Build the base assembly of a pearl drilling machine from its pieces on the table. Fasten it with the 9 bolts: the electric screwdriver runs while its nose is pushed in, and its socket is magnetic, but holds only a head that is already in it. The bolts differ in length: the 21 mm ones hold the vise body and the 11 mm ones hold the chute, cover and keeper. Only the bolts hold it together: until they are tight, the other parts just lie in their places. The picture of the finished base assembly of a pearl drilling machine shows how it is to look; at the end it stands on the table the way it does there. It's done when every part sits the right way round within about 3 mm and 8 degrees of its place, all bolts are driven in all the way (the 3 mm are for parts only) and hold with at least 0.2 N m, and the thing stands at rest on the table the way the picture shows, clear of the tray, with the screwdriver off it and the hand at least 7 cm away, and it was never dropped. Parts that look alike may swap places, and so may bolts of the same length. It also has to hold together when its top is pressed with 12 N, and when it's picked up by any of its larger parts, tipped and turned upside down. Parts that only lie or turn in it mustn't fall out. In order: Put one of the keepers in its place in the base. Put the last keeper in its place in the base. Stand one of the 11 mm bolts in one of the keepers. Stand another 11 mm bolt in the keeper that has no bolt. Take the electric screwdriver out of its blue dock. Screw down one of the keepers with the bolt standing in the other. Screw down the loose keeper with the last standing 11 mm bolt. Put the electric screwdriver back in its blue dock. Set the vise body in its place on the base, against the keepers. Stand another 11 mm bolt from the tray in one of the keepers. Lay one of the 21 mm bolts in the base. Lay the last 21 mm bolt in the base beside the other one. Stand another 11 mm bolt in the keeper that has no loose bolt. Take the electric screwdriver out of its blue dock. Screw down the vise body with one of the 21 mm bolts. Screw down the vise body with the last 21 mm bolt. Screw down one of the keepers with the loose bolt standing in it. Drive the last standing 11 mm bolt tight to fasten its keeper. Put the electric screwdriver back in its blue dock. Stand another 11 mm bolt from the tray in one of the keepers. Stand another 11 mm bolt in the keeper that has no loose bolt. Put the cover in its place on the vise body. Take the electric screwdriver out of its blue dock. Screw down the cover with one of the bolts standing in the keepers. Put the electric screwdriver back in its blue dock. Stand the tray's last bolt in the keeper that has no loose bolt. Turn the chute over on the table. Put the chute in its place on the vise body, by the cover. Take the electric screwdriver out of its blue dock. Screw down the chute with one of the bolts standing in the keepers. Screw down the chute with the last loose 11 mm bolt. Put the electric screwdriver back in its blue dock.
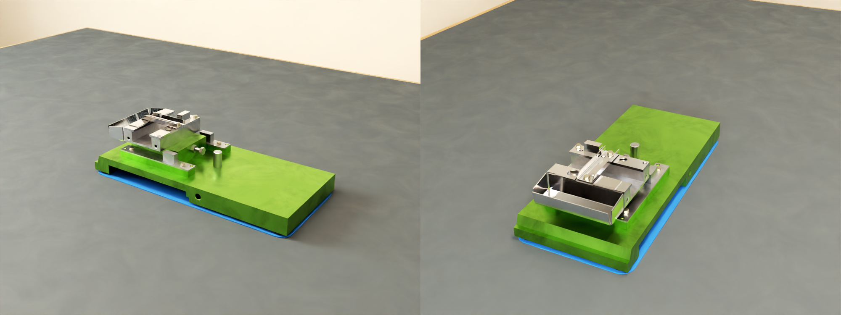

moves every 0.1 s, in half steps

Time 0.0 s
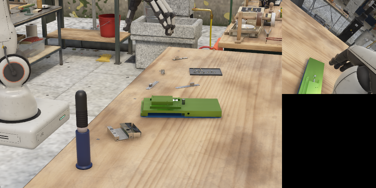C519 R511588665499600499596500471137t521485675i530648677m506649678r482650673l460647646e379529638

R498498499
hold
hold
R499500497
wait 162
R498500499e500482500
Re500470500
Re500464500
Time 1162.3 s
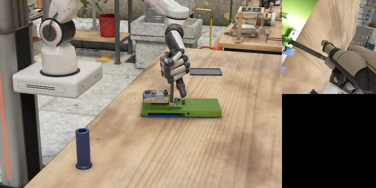C519 R515624621430548448569529434000t594635612i531552595m508551581r484550578l460558588e456525710

R495498502
R494496504
R495498502
R495498502i500500496
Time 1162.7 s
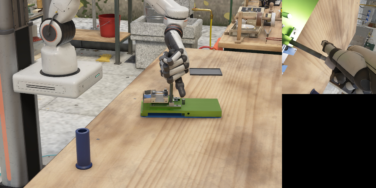C519 R515624622429548448569529434000t594635612i531552595m508551581r484550578l460558588e456524711

hold
R498498504
hold
hold
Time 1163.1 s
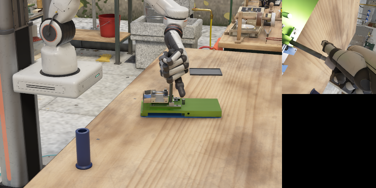C519 R515624622429548448569529433000t594635612i531552595m508551581r484550578l460558588e456524711

R499498502
hold
hold
hold
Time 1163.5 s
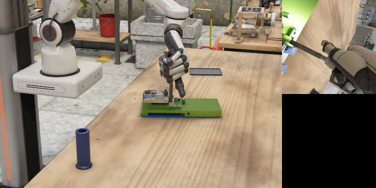C519 R515624622429548448569529433000t594635612i531552595m508551581r484550578l460558588e456524711

hold
hold
R499494508494498500500
R499486519483498499500
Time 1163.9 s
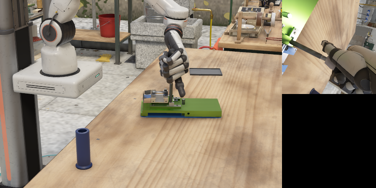C519 R515624622429547447569528433000t594635612i531552595m508551581r484550578l460558588e456524711

R499482528474500500500
R500482530471500501500r499501497
R500484530473498502500
R500486530473498502500
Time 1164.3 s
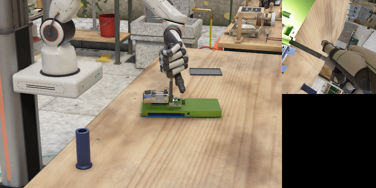C519 R515620628430536438569514429000t594635612i531552595m508551581r484550577l460558588e457524715

R499490532473500502500
R501494533473500502500
R500496526478500501500
R499496508
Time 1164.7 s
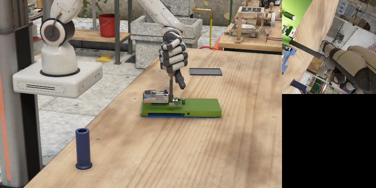C519 R515618634430522432570500428000t594635612i531552595m508551581r483550577l460558588e462527718

hold
R495498496
R496498498
hold
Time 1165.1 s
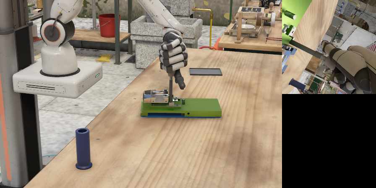C519 R515618634430521432570500428000t594635612i531552594m508551580r483550577l460558588e463527718

hold
hold
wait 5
R497502501
R497506501
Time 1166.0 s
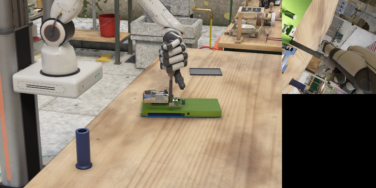C519 R515618634430522432570500428000t594635613i531552594m508551580r483550577l460558588e463527718

R498508499
R498506499
hold
R496504500
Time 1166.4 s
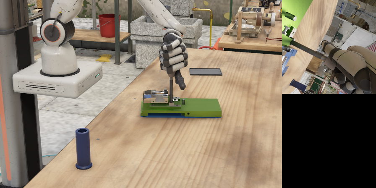C519 R515618634430523432570499428000t594635613i531552595m508551580r483550577l460558588e463527718

hold
hold
hold
hold
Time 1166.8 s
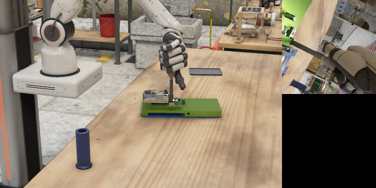C519 R515619634430523432570499428000t594635613i531552594m508551580r483550577l460558588e463527718

hold
hold
hold
hold
